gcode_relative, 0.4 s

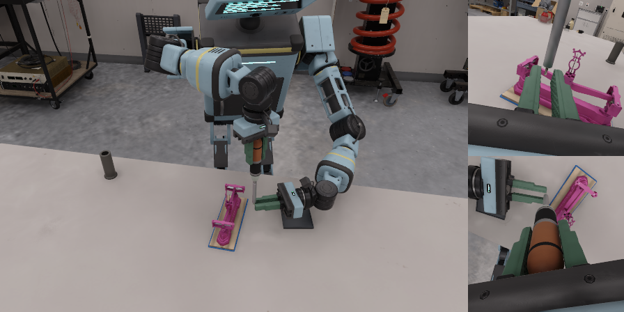R 586 -42 288, 0 1 -100, 47 -88 0, 30. L 585 -28 111, 9 -100 0, -100 -9 0, 14. Base. Camera 1341 -170 861, -80 7 -60, 9 100 0

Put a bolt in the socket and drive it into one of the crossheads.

T1 G91 G1 X6.6 Y-28.6 Z6.5 A0.0 B0.0 C0.0 S0.0
T2 G91 G1 X-3.9 Y26.7 Z-5.7 A7.0 B0.1 C0.1 S13.7
